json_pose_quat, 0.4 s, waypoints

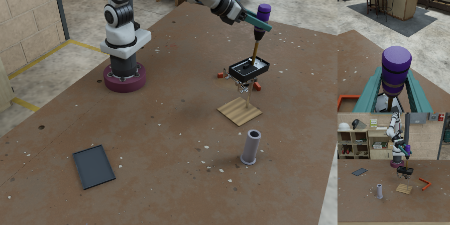R 492 61 343, 68 57 -46, 64 -77 -1, 37. Camera 682 -855 767, -37 66 -66, 87 49 1
{"arm": {"position": [0.492, 0.061, 0.343], "rotation": [0.183, -0.805, -0.288, -0.485], "gripper": 0.037}}

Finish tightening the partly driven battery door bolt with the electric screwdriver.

{"arm": {"position": [0.492, 0.061, 0.337], "rotation": [0.181, -0.805, -0.290, -0.485], "gripper": 0.027}}
